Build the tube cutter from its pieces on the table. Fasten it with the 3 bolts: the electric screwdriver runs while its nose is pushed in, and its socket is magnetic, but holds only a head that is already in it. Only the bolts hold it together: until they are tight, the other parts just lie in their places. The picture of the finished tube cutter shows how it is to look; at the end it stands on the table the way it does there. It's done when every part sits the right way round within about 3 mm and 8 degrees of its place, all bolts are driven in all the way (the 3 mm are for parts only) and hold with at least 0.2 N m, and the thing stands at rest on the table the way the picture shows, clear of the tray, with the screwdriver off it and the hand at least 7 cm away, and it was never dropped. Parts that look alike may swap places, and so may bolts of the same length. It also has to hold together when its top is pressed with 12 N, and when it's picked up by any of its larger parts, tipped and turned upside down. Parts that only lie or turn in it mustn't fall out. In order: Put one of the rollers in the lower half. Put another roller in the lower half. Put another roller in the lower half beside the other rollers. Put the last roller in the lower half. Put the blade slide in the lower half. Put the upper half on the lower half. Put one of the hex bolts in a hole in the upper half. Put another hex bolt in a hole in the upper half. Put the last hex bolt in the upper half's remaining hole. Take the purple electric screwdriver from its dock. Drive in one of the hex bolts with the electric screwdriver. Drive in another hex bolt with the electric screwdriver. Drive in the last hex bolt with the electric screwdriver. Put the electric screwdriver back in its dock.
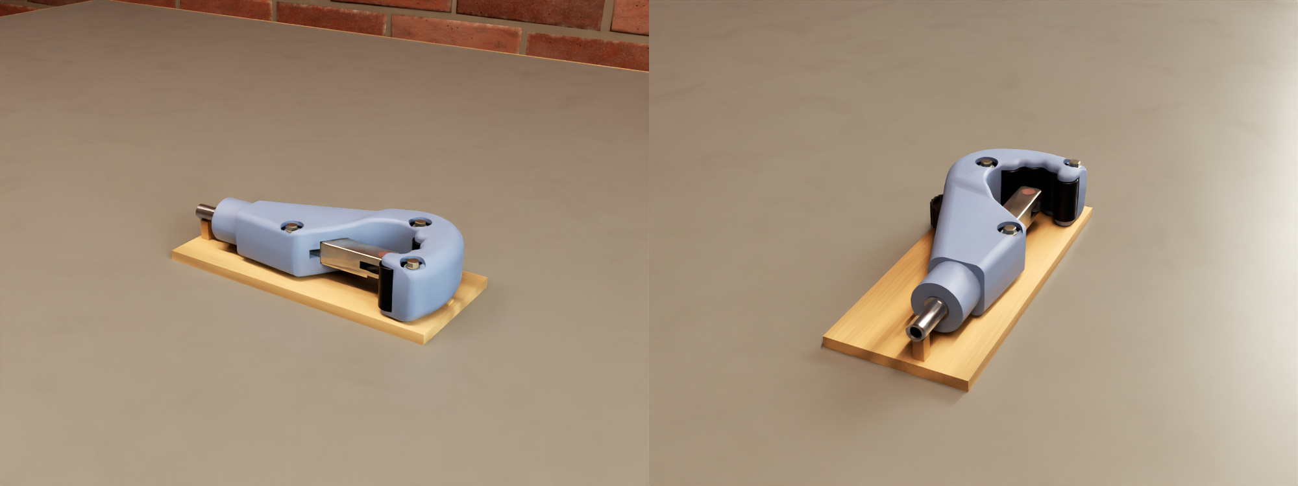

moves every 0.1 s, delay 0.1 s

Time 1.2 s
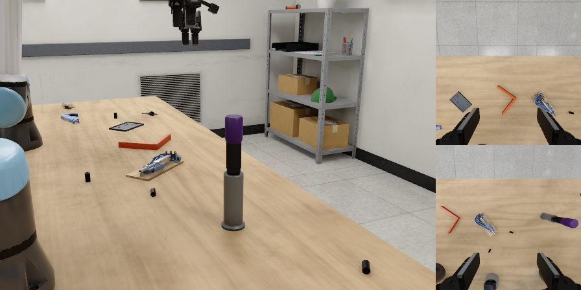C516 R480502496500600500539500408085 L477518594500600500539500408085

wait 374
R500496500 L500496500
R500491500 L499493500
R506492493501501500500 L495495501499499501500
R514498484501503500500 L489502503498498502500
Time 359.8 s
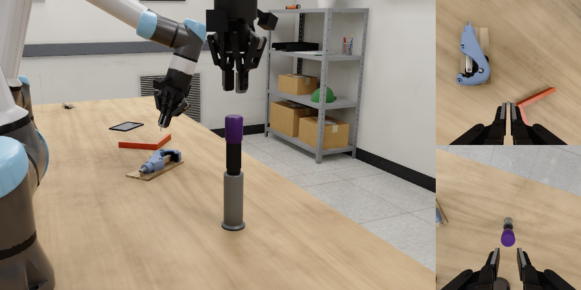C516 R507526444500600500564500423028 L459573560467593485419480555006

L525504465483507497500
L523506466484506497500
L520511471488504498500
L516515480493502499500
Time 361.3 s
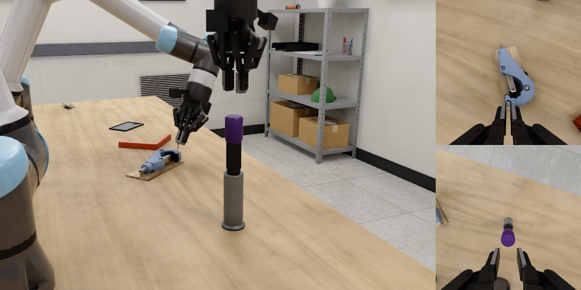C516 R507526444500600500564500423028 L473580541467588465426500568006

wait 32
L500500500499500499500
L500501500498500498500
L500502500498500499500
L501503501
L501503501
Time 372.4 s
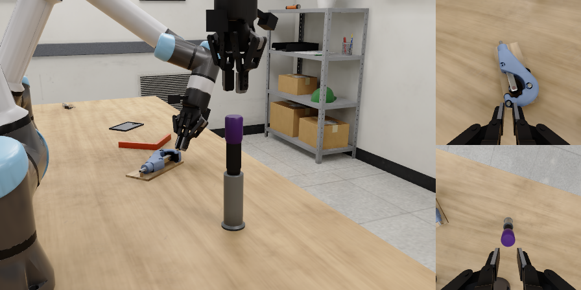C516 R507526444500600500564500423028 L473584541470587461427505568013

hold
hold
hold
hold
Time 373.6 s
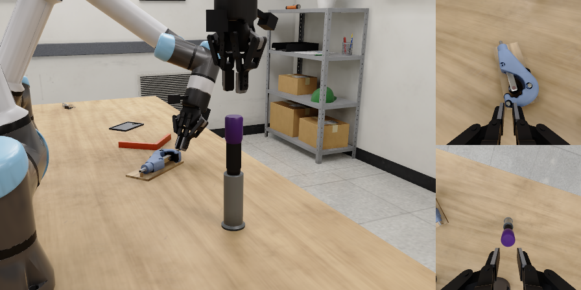C516 R507526444500600500564500423028 L473584541470587461427505568013

hold
hold
hold
hold
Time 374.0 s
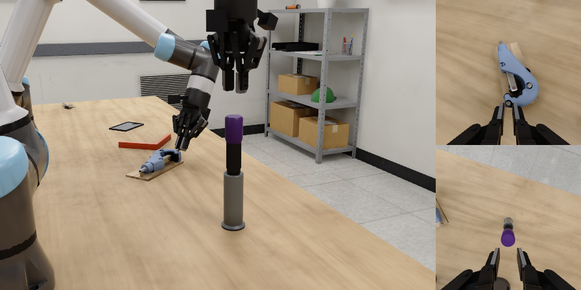C516 R507526444500600500564500423028 L473584541470587461427505568013

hold
hold
hold
hold
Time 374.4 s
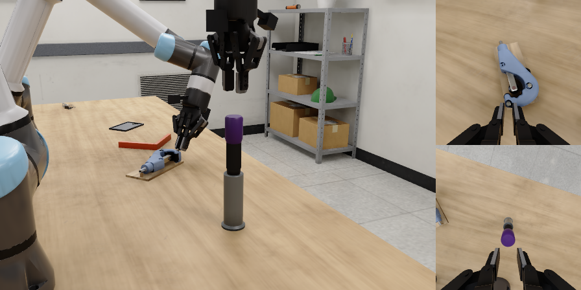C516 R507526444500600500564500423028 L473584541470587461427505568013

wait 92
L500497500
L500493500
L497488505500498500500
L492484514502496501500
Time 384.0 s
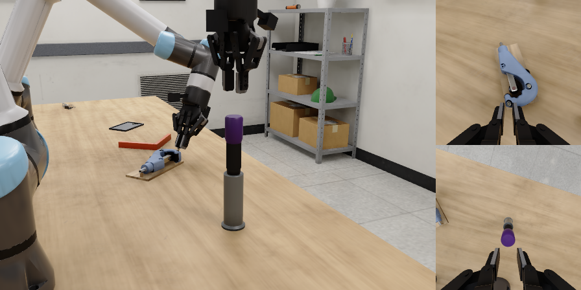C516 R507526444500600500564500423028 L473582542470587461426505567013

L489485521504492503500
L488491524506488504503
L488496525507485505500
L488497524507484505500
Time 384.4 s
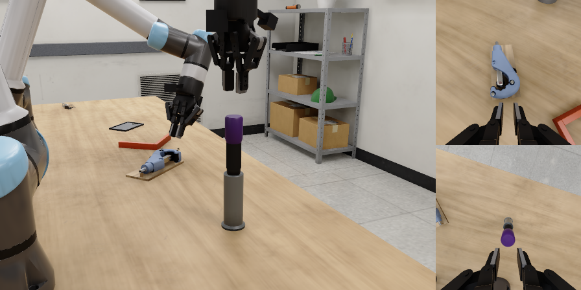C516 R507526444500600500564500423028 L468577551472588462417498556016

L487498525508484505500
L488499524508484504500
L488500524508484504500
L487499524507484504500
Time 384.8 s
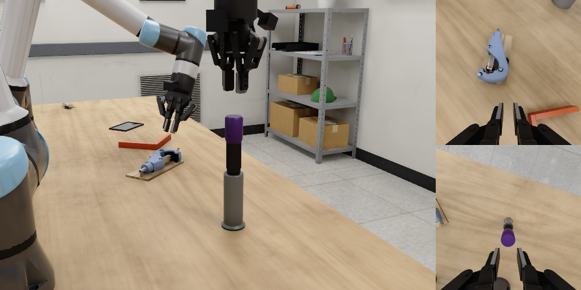C516 R507526444500600500564500423028 L462576562476591466406487532016

L488499524507483504500
L489499524507483504500
L488499525507484504500
L488499525507484504500
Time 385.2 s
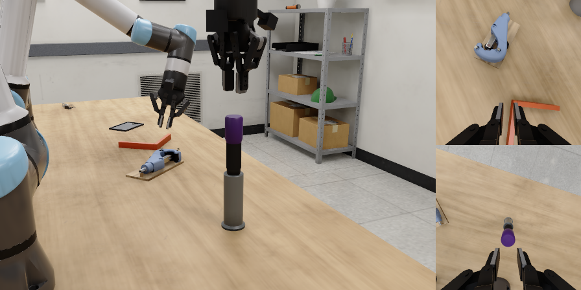C516 R507526444500600500564500423028 L457576573479593469402479505016

L487500525507484503500
L487501523506484503500
L488501523506483503500
L488501523506483503500
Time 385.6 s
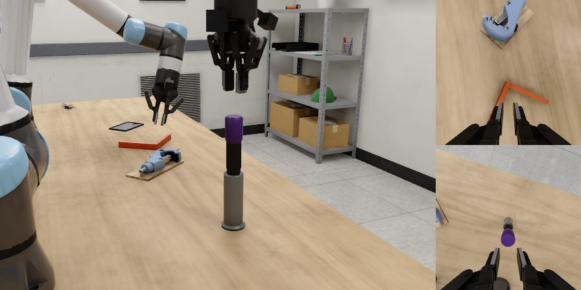C516 R507526444500600500564500423028 L451576584482594472406475478016

L488500524506483503500
L488500524506483503500
L488500525506483502500
L488500524506483502500
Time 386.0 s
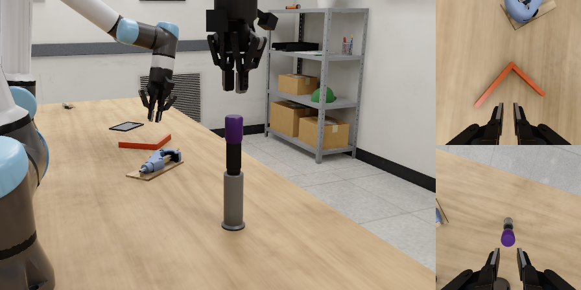C516 R507526444500600500564500423028 L446576594485596476416474452016

L488500525506483502500
L488501524505483502500
L488501524505482502500
L487500524505482502500
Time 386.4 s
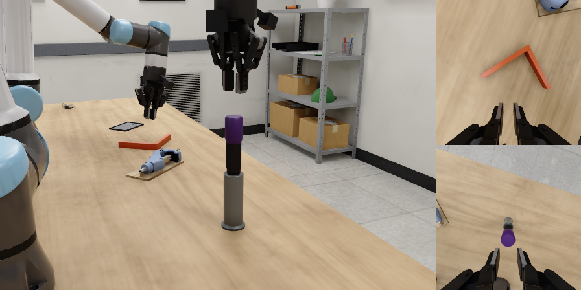C516 R507526444500600500564500423028 L440577605488597479433477429016

L487500524505483501500
L487501524505483501500
L487501523505483501500
L487499522505482501500
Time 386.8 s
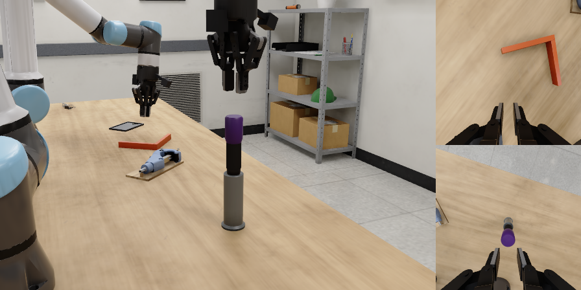C516 R507526444500600500564500423028 L434577616491598483455481413016

L487499523504482501500
L488499524504483501500
L487500523504482501500
L487501521504482500500
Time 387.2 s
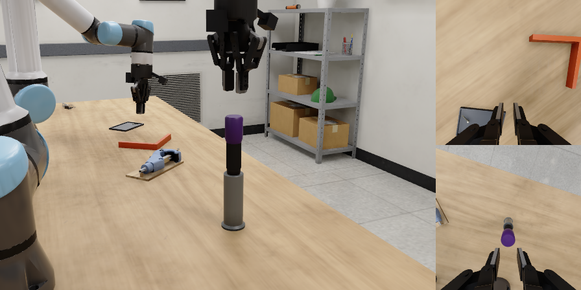C516 R507526444500600500564500423028 L429576626494599487481486403016

L487502523504482500500
L486502525503482500500
L487504526503482500500
L488505525503482500500
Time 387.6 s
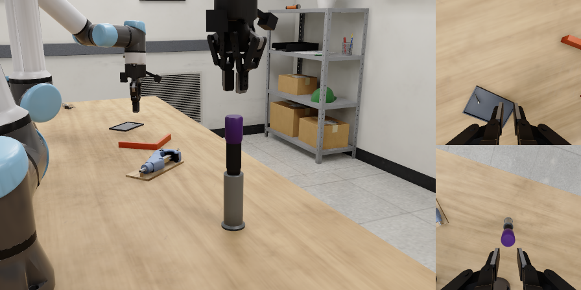C516 R507526444500600500564500423028 L423577637498600491509491401016

L488507523503483500500
L488509522503483499500
L489515521503484499500
L490522519502487499500
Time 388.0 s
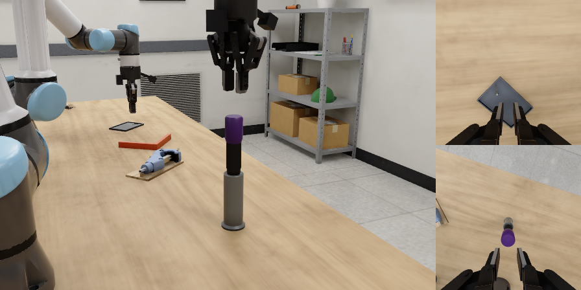C516 R507526444500600500564500423028 L417581647501600494535494407016

L493522512502492500500
L497517504
L500509500501499500500
hold
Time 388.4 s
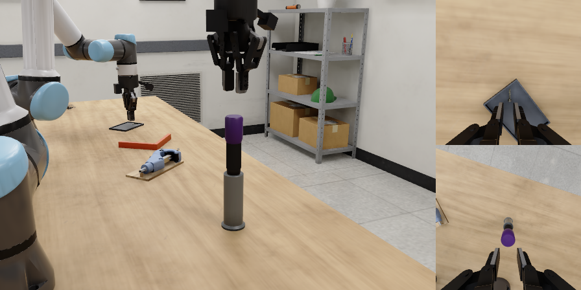C516 R507526444500600500564500423028 L415589652502600496545496411016

L500501499
hold
hold
hold
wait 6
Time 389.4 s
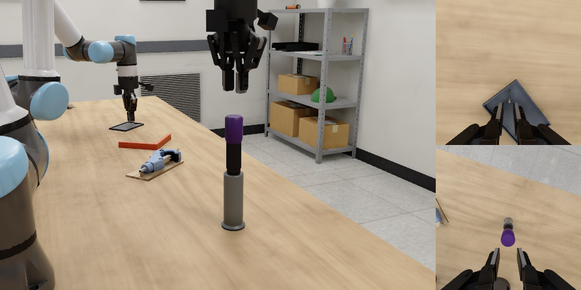C516 R507526444500600500564500423028 L415590651502600496545496411016

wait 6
L500501500
L502502500500501500500
L503504499
L503505499500501500500
L502504500
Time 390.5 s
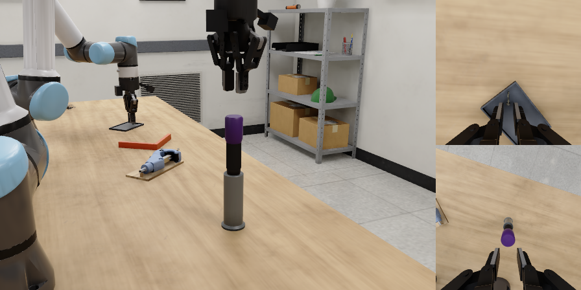C516 R507526444500600500564500423028 L416591651502600496544496410016

L501503500
L500503500
L500503500
L500502500
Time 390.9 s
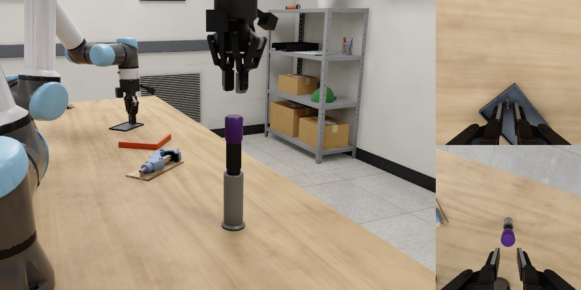C516 R507526444500600500564500423028 L416592651502600496544496410016

L500501500
L500501500
L500502500
L500502500
L500500500
hold
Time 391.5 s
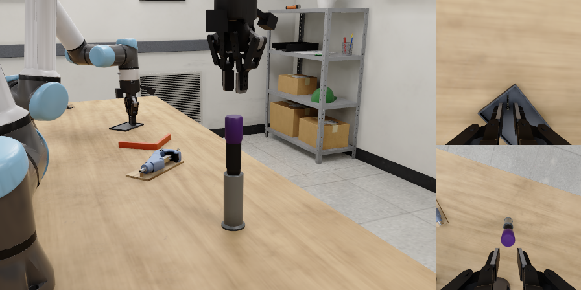C516 R507526444500600500564500423028 L416593651502600496544496410016

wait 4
L500500500500500500484
hold
hold
hold
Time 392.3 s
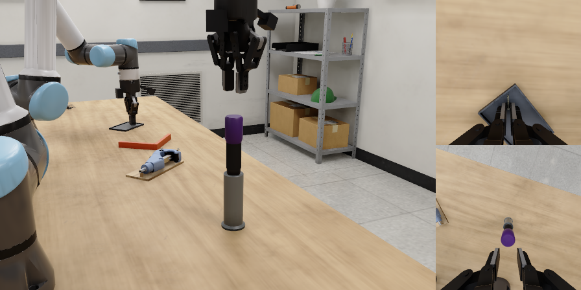C516 R507526444500600500564500423028 L416593651502600496544496410006

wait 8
L499498500
L499493500
L501486500500502500500
L503480499500507500500
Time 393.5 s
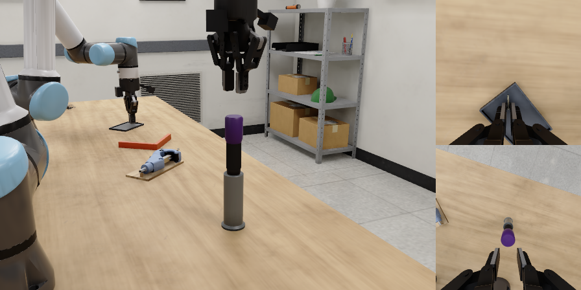C516 R507526444500600500564500423028 L416591651502600496543496410006

L507482498500512500500
L513491498500515500500
L517499497500517500500
L517501496500518500500
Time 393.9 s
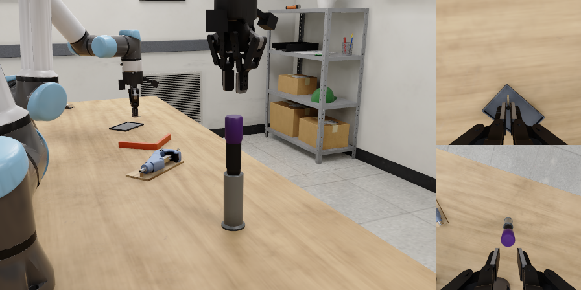C516 R507526444500600500564500423028 L420585650501600496526496403006

L517501495500518500500
L517501495500517500500
L518500494500517500500
L517499495500517499500
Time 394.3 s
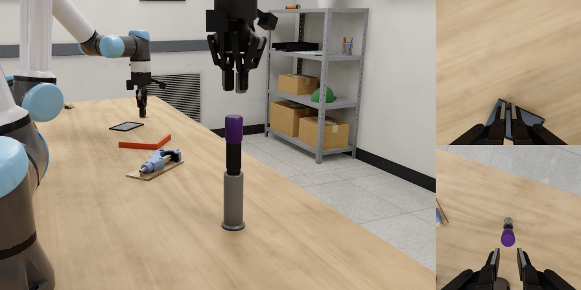C516 R507526444500600500564500423028 L428585648499600496499496400006

L517499496500518499500
L517500497499517500500
L517500496499517500500
L518500494500518499500
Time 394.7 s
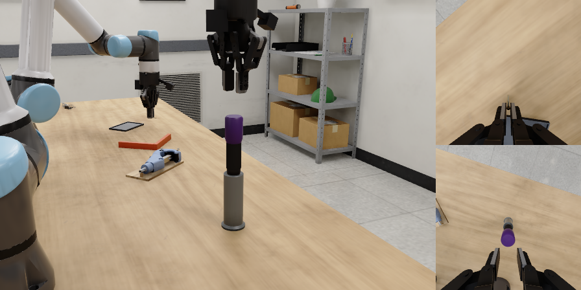C516 R507526444500600500564500423028 L436585646498600496472496404006

L516502495500516499500
L512503497500513500500
L507505499500510500500
L502507500500508500500
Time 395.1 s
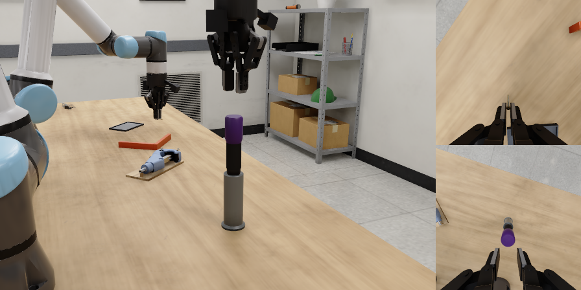C516 R507526444500600500564500423028 L442586645498600497451496413006

L500509500500505500500
L500509500
L500510500
L500510500
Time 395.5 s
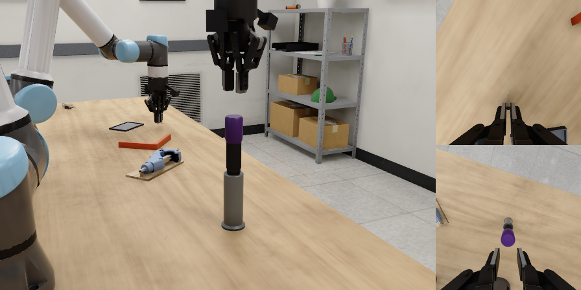C516 R507526444500600500564500423028 L442590645497600497445496416006

L500509500
L499507500
L499505500
L500502501
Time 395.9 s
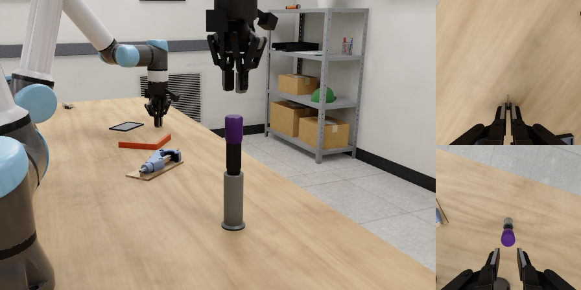C516 R507526444500600500564500423028 L442594644497600497445496416006

L500502501500500500515
L500502501500500500510
hold
hold
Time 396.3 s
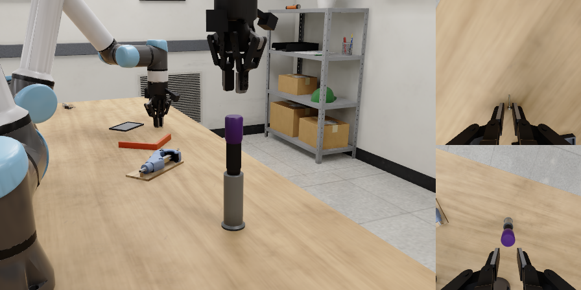C516 R507526444500600500564500423028 L442594645498600496445496416016

hold
hold
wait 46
L500500500
L500496500499499500500
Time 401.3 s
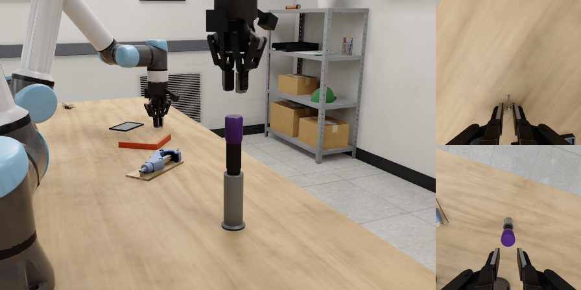C516 R507526444500600500564500423028 L442594645498600497445496416016

L500492500499496499500
L500494500498490498500
L500498500496485497500
L500499501496483496500
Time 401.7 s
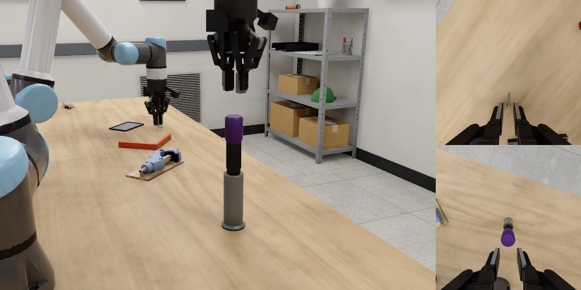C516 R507526444500600500564500423028 L442592645500600494454495411016

L500498501496483496500
L500499500495483497500
L499500500494483497500
L499500500494483497500
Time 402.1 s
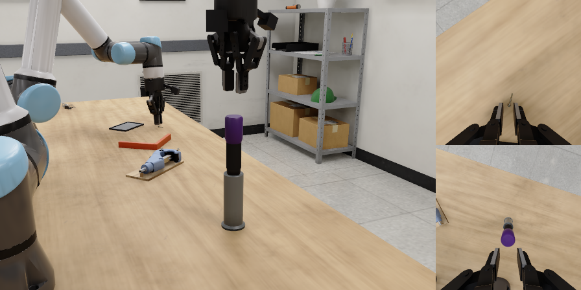C516 R507526444500600500564500423028 L442591645508599488479490403016

L500499500494483498500
L500499500494483498500
L500500501494483498500
L500500501493484498500
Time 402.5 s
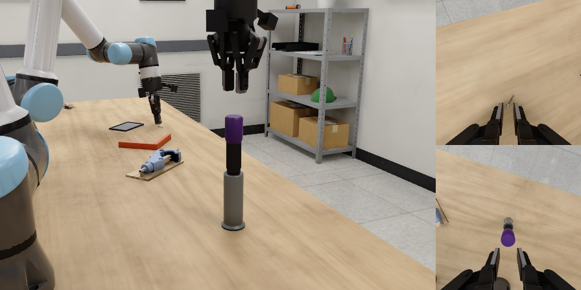C516 R507526444500600500564500423028 L442591645515597482504481402016

L500499500492484499500
L499499499492484499500
L499500499493484499500
L500500499492484499500
